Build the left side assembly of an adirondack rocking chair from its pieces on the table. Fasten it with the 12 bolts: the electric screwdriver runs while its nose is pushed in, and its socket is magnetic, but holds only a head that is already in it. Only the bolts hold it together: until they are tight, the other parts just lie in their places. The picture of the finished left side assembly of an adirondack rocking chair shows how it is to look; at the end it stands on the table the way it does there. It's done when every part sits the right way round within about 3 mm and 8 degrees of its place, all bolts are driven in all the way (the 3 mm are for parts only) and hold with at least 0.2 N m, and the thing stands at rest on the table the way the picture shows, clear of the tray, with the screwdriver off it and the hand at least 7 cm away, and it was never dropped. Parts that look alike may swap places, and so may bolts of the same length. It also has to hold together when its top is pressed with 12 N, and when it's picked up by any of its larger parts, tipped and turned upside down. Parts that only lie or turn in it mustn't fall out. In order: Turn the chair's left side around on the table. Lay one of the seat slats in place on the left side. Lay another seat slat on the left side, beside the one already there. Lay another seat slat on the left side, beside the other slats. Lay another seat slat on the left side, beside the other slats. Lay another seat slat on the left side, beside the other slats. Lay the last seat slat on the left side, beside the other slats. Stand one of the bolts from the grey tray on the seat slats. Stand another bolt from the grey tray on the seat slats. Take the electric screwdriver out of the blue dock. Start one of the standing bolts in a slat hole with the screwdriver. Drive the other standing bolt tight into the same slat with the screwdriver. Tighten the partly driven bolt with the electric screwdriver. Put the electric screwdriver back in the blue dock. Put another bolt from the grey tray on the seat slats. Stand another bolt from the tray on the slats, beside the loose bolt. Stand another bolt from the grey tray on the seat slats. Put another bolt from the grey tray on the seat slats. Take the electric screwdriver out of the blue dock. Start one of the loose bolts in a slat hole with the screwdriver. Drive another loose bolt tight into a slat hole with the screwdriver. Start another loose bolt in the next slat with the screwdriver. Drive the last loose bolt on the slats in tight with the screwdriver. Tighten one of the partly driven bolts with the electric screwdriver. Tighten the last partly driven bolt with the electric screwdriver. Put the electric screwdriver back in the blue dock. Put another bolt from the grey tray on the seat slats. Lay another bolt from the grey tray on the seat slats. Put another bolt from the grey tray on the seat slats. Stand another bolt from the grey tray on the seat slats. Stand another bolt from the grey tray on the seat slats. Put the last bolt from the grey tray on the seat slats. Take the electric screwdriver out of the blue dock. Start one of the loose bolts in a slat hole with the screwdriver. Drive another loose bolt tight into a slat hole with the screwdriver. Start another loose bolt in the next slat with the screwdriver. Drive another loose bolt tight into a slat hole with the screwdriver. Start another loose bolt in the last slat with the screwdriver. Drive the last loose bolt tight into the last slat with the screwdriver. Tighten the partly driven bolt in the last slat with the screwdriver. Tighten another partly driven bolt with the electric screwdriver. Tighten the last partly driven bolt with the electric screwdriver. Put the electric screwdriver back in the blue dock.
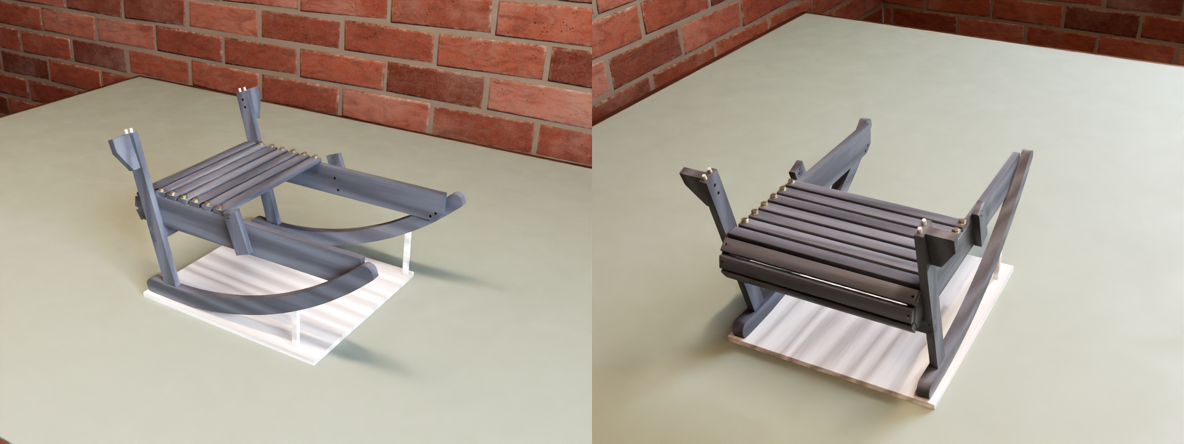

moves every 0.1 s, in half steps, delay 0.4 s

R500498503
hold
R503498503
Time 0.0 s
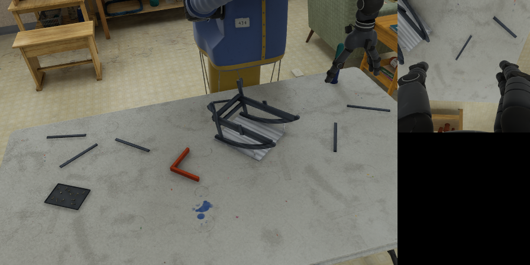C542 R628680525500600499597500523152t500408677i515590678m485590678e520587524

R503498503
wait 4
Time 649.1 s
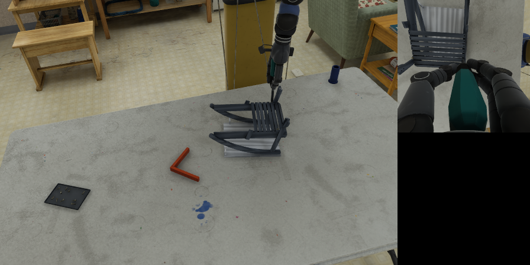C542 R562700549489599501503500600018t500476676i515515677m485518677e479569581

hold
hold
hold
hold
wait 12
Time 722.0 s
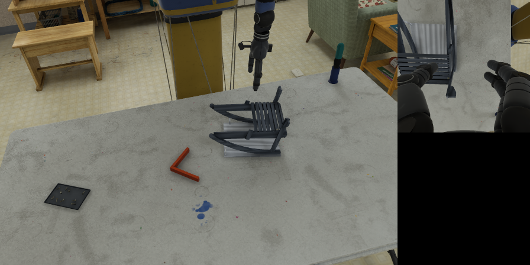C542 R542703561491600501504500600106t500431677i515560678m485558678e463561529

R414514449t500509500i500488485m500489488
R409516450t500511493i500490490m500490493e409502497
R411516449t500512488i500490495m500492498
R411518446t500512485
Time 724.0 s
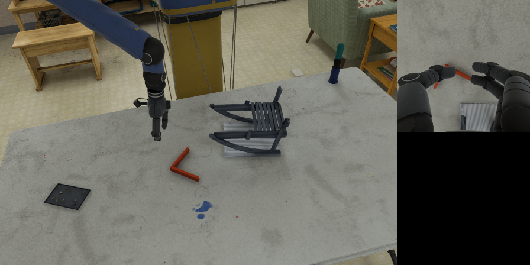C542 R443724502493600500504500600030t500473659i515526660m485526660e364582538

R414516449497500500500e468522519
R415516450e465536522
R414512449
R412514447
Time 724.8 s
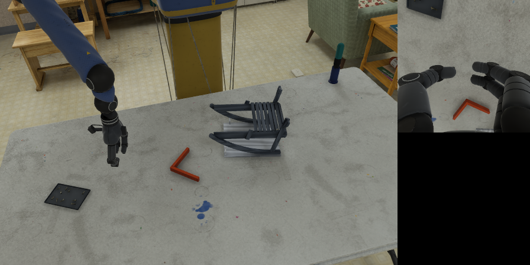C542 R403733479494600500504501600030t500473659i515526660m485526660e347590548

R411516446
R419518451
R431516457
R447518466
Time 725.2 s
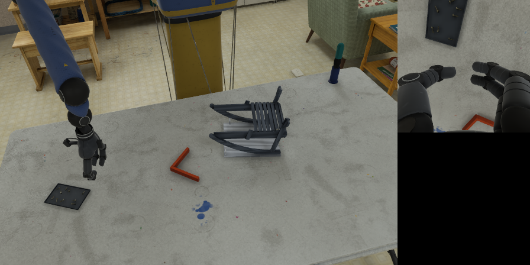C542 R383737467494600500504500600030t500473659i515526660m485526660e346592549

R461518477
R480520489
R490518496
R499516501
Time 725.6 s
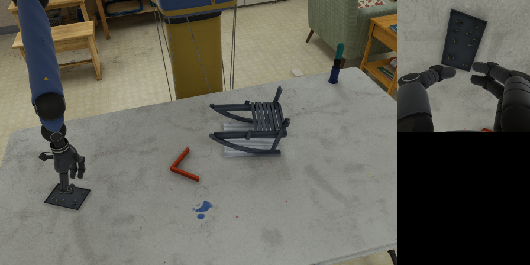C542 R365742456495600500504500600030t500473659i515526660m485526660e349597547

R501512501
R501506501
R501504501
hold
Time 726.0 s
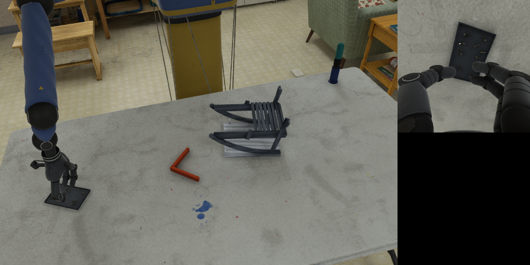C542 R358747452495600500504500600030t500473659i515526660m485526660e353601545

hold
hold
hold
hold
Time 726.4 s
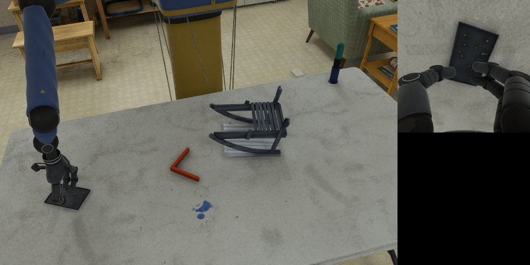C542 R358750452494600499504501600030t500473659i515526660m485526660e354603545

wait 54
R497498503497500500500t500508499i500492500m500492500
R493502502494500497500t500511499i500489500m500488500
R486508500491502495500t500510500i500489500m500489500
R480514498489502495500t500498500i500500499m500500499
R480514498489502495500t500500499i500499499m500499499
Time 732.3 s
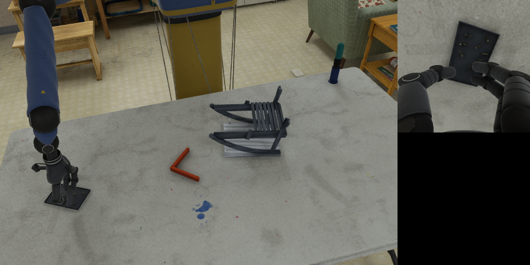C542 R358750452494600499504501600030t500473659i515526660m485526660e354603545

R486510498489502495500t500503497i500497498m500497498
R490504499491502497500t500506498i500495499
R496500502496500499500t500504498i500496499m500496499
R503496503t500503499i500497499m500497499
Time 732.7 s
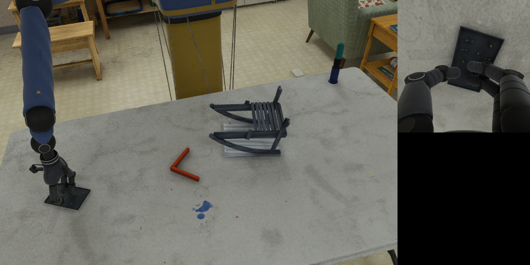C542 R355753451497600493505507600013t500481659i515517659m485516659e349605548

Rt500502500i500497500m500497500
Rt500502500
R500496503t500502500i500498500m500498500
Rt500498503i500503502m500503502
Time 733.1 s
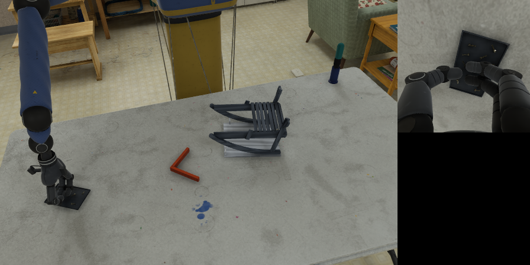C542 R353754450499599488506512599004t500486656i515512658m485512658e345606551

R500500503i500503502
R502504504m500503502
R502508504
R502510504
R501510501e519514488
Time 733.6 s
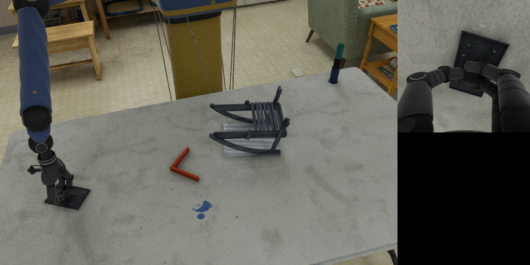C542 R353754450499599488506512599002t500487657i515511659m485511659e345606552

R501506501
R504502501
R502502504
hold
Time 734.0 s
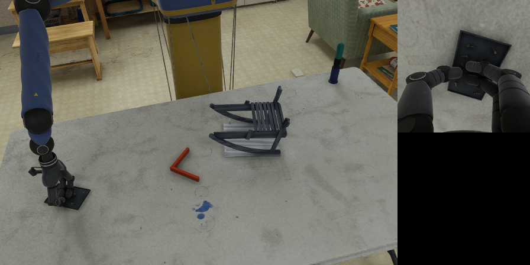C542 R353757451499599488506512599005t500486659i515513660m485513660e346607551

R502502504
Ri500501501
Rm500502502
hold
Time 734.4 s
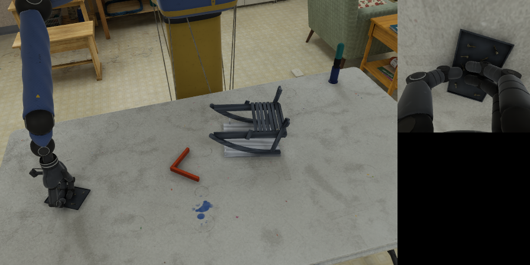C542 R353758450499599488506512599004t500486659i515512659m485512659e347608550

Ri500502502
Rm500503503
hold
Rt500505500i500496502m500497502
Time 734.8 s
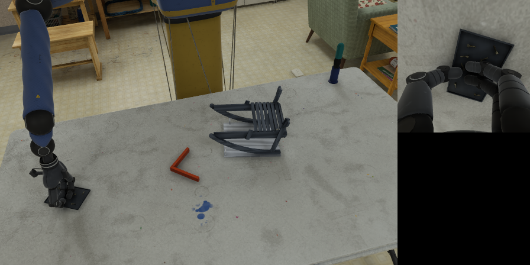C542 R353758451499599488506512599004t500485659i515512659m485512659e347608550

Ri500496501m500496501
Rt500505500i500495501m500496501
Rt500501499i500499500m500499500
Rt500502498i500499499m500499499
hold
Rt500502499i500499500
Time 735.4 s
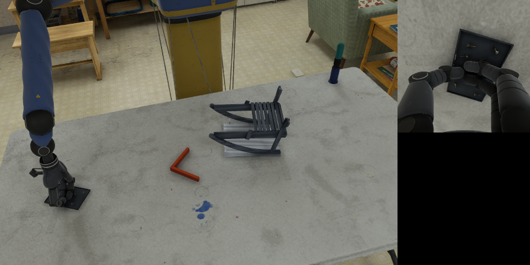C542 R353758451499599488506512599000t500490659i515509660m485508660e347608550

hold
hold
Rt500502499i500499500
Rm500499500
